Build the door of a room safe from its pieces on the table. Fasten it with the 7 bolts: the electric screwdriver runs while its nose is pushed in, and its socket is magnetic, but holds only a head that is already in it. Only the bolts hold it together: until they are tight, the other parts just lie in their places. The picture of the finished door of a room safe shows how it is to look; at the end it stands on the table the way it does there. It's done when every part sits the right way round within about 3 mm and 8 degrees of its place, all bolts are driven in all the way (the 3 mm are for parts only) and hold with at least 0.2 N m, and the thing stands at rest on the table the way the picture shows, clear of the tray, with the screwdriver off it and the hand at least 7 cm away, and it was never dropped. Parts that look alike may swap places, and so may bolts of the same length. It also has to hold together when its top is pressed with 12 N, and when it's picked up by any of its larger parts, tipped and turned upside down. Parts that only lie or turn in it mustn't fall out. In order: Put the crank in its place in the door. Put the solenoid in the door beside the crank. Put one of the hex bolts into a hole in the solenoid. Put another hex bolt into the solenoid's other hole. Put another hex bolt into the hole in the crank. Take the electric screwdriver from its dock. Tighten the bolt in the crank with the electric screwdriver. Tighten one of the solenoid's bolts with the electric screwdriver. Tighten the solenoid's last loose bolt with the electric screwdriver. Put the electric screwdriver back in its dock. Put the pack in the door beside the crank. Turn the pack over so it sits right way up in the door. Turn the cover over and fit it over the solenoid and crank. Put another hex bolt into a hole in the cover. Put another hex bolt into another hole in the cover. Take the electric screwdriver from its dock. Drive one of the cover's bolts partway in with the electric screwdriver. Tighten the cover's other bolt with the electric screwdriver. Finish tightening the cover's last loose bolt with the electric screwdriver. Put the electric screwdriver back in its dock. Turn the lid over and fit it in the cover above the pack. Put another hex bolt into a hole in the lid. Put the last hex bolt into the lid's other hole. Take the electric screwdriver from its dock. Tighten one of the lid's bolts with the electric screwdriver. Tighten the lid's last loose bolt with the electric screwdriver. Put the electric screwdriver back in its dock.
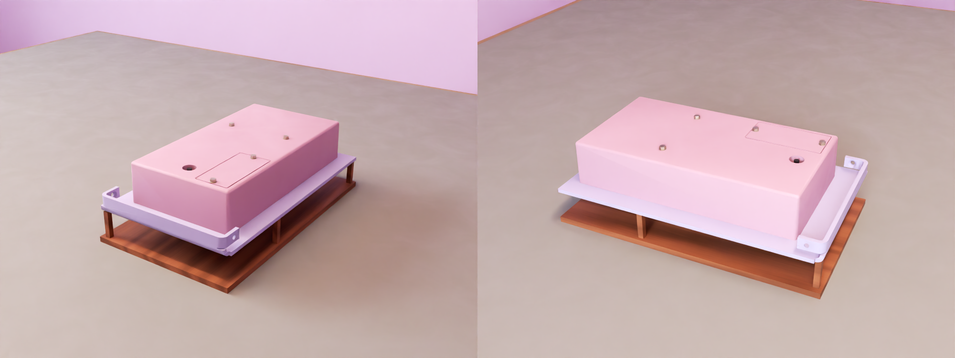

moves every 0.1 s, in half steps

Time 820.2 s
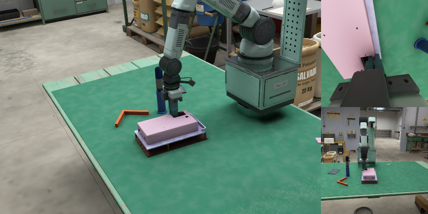C528 R500692604500600501462499592008e529559618

hold
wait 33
R502500500500500502500
hold
hold
R500498500500500500500
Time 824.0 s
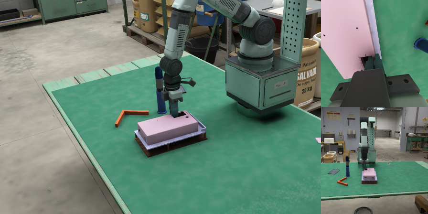C528 R500692604500600502462498592008e529559617

hold
hold
R500500498
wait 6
R500500500
R500502500
hold
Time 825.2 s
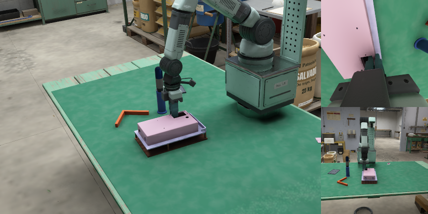C528 R500693604500600502462498592008e529559616

R500502500
R500502500
hold
hold
hold
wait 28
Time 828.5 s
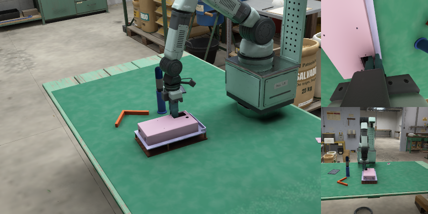C528 R500693604500600502462498592008e529559616

hold
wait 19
R500502500500500500514
hold
hold
hold
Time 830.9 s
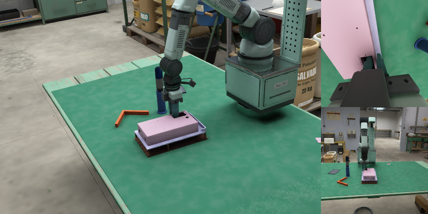C528 R500693604500600502462498592022e529559616

hold
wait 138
R500492500
R502476500
R502454500
R500432500
